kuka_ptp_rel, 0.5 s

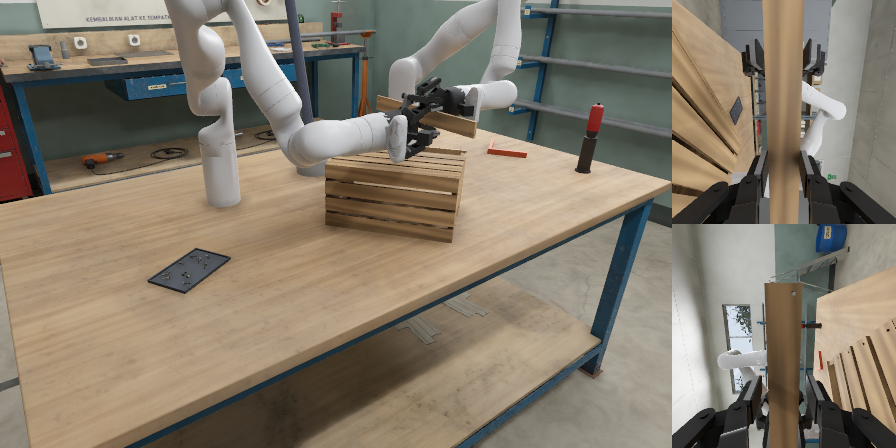R joints -21 56 -32 103 -76 68 60, 524 -26 275, 0 100 0, -1 0 -100, 48. L joints -21 50 -29 124 -85 69 -102, 416 21 276, 0 -100 0, 0 0 100, 32. Camera 1245 -787 534, -73 52 -44, 58 82 0

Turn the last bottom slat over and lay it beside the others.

R: PTP_REL {A1 0.01, A2 -0.05, A3 0.02, A4 -0.02, A5 0.03, A6 0.00, A7 -0.08}
R: GRIP(22.7)
L: GRIP(0.4)
